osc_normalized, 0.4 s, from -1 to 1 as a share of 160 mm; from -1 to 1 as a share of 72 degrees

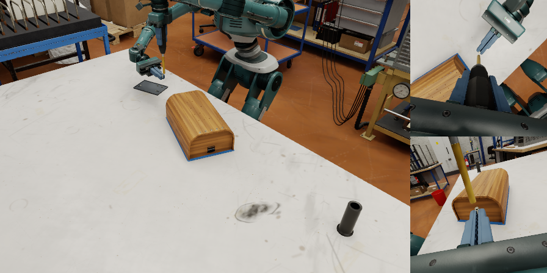R 452 -70 901, 1 99 -16, 100 -1 0, 2. L 448 -51 1070, 0 0 -100, -92 -40 0, 31. Base. Camera 1225 1058 1586, -54 -59 -60, -74 67 1

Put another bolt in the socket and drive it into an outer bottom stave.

[-0.016, 0.040, 0.026, 0.000, 0.000, 0.000, 0.94, 0.000, 0.000, 0.000, 0.000, 0.000, 0.000, 1.00, 0.000, 0.000, 0.000]
